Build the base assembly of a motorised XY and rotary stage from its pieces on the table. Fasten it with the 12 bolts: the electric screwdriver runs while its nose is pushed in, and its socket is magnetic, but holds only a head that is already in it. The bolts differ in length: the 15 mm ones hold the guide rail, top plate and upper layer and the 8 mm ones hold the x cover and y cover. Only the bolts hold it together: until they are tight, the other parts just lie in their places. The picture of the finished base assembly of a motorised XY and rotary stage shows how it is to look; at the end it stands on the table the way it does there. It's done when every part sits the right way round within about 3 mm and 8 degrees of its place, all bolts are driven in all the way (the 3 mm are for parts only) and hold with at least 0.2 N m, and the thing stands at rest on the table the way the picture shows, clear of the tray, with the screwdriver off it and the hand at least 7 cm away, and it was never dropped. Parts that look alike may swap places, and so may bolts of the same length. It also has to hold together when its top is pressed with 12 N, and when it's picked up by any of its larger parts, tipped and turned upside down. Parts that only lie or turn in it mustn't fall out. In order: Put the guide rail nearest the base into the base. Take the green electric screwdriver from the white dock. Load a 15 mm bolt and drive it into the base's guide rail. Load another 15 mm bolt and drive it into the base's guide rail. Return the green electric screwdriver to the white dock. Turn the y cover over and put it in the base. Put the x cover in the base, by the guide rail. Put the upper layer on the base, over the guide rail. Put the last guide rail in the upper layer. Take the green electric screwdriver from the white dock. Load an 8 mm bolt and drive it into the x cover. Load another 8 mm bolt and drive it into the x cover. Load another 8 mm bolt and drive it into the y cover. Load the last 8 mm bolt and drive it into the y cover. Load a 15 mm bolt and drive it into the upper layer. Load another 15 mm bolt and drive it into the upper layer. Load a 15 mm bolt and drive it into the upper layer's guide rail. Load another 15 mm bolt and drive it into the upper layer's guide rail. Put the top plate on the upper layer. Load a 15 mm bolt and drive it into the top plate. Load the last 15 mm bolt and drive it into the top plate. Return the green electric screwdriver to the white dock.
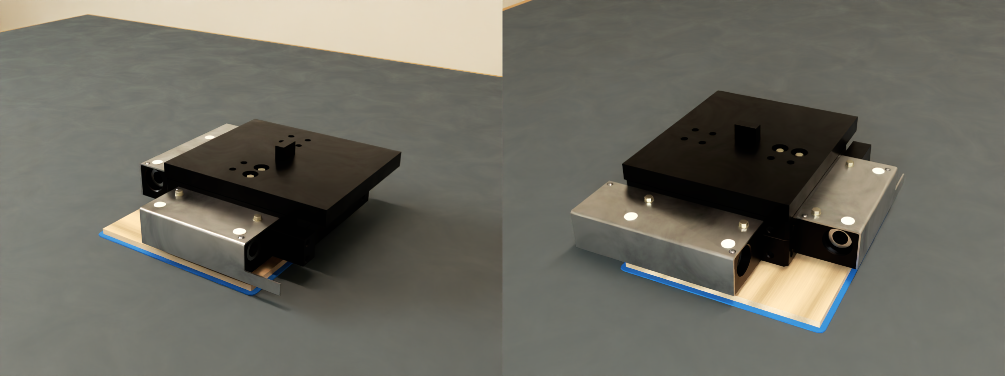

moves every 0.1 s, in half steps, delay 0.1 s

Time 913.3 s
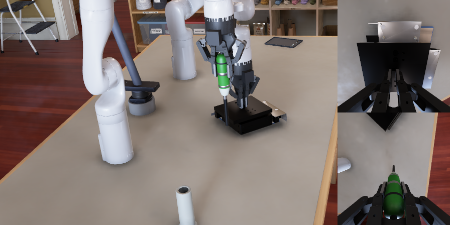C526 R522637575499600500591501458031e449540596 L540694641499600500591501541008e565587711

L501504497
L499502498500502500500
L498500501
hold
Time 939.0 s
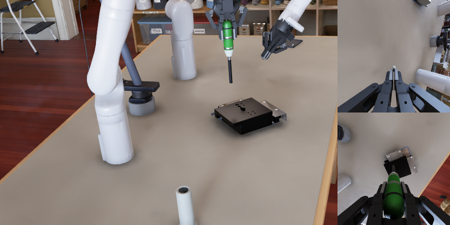C526 R533639656500600498600501507031e476547608 L573697745436570469427431494002e575586797

R507506581500488500500 L459500432462540495500
R510506582499486498500 L457502433460538496500
R510508582499486498500 L458500430457538495500
R511512579500486500500 L457500433457536495500
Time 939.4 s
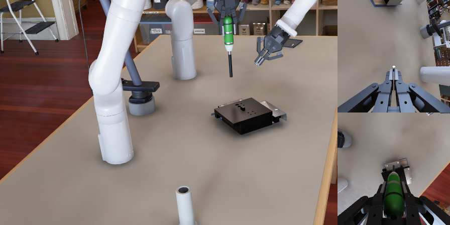C526 R535641671500600498599500515031e484550614 L566697733431565470428437529002e579591796

R511512579502486499500 L455502434457536495500
R511516575500486500500 L457502433456534496500
R510520571500486500500 L457500431456534496500
R508530561500488500500 L457502433456532496500
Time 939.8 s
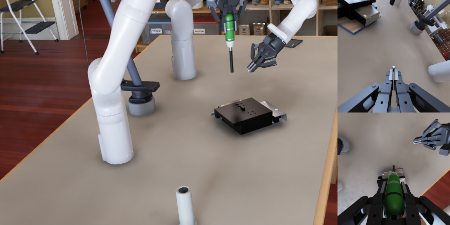C526 R538644689500600497596501527031e495558628 L556697717424557470440457568002e586603794

R506538549502490499500 L456506435454532496500
R505542535502492499500 L460516445454530496500
R503542520e521520511 L461526453457526495500
R501540508500498500500 L468536467466520496500
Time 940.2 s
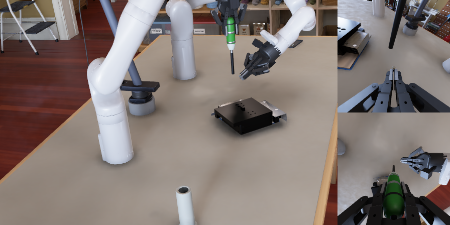C526 R539651698500600498595501533031e499562633 L548698706419551470456481588002e591614791

R501536504 L475540480476514498500
R500532500 L488536492487508499500
R499526498 L495528498
R500514500 L500516500499500498500
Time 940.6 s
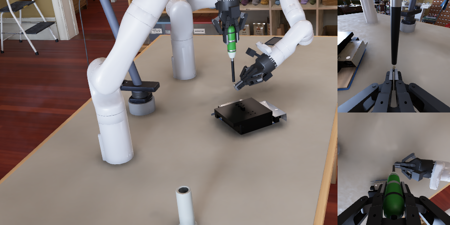C526 R539660699500600498594501533031e502565634 L542707701417547470466500594002e595627789

R500506500 L500508500
hold
L502502499
hold
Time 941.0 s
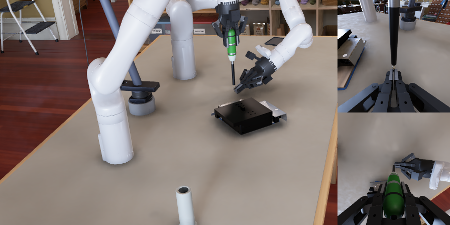C526 R539662699500600498594501533031e502565634 L542708701417547470466500594002e595628789

hold
hold
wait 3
R502504499
R501508497
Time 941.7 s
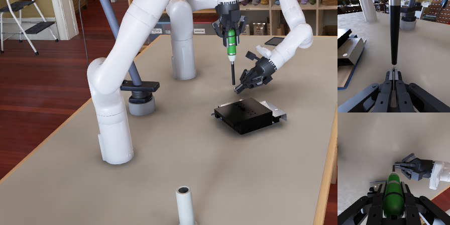C526 R539662700500600498594501533031e502565634 L543708701417547470466500594002e595628789

R501512497
R502508499 L500498500
R500504500
hold
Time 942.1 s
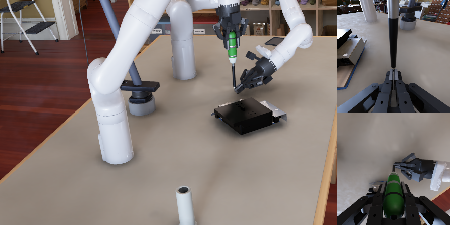C526 R539664699500600498594501533031e503566634 L543708701417547470466500594002e595628789

hold
hold
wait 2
R500500500500490500500
R500502500499468498500
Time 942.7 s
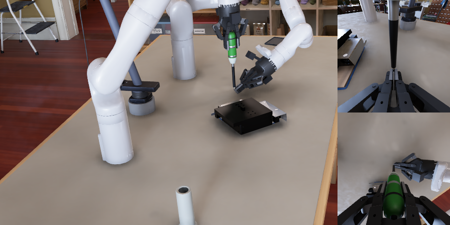C526 R539664699500600498594501534031e503566633 L543708701417547470466500594002e595628789

R500504500500452500500
R503500501500446500500
R503500501498446501500
R501498502500444500500
